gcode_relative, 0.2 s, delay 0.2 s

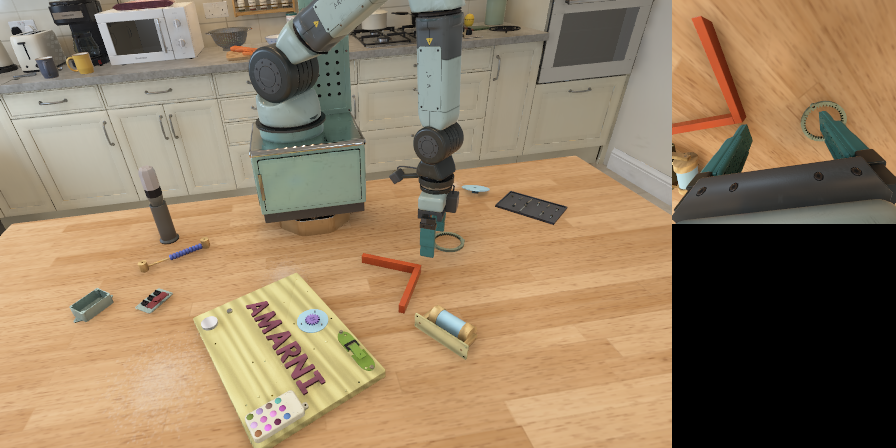R 236 245 50, 2 1 -100, -85 52 -1, 94. Camera 945 -31 575, -84 8 -54, 13 99 -7

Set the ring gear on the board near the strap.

G91 G1 X-12.1 Y14.9 Z-2.7 A-0.6 B0.0 C3.3 S94.0
